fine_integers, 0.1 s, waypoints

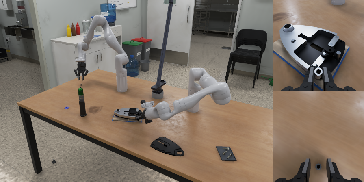R 170 -721 75, 49 29 -82, 50 -87 0, 28. L 429 90 51, -38 -75 -55, -89 46 -1, 13. Camera 1561 783 844, -77 -49 -42, -54 84 0
17044,-72052,7475,-27612,-7410,-8633,2806,42894,8992,5105,11476,-18997,6326,1337

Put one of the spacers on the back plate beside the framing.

17080,-72083,7564,-27613,-7405,-8634,2805,42787,8748,4753,11482,-18996,6331,1046
